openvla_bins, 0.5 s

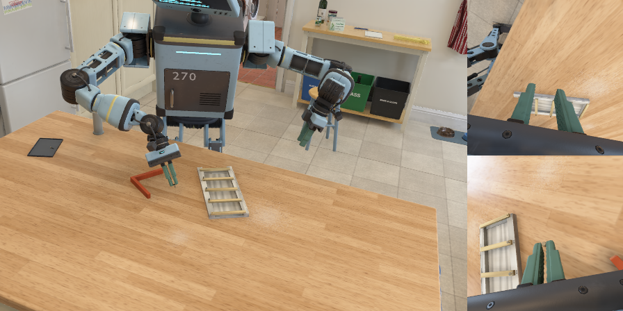R -205 90 1503, 35 94 -1, -94 35 -7, 6. L 250 -54 1613, -42 81 41, 6 48 -88, 30. Base. Camera 1665, 8 -87 -48

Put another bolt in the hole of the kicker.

201 153 97 97 64 136 0 128 128 128 128 128 128 69 128 128 128
